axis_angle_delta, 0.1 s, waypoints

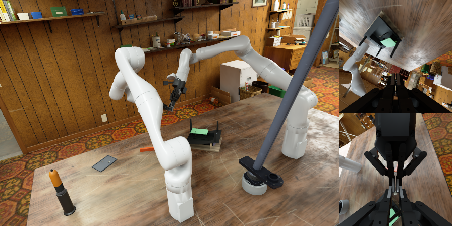R 557 84 222, -31 59 -75, 91 -3 -41, 13. L 548 118 199, -26 -82 -50, 91 -4 -40, 2. Camera -446 567 708, 82 -37 -44, -45 -89 -9

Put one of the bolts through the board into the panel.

right position: -0.1 0.0 -0.2; rotation: -0.16 -0.79 0.59 0.5
left position: 0.1 0.1 0.0; gripper: 0.0
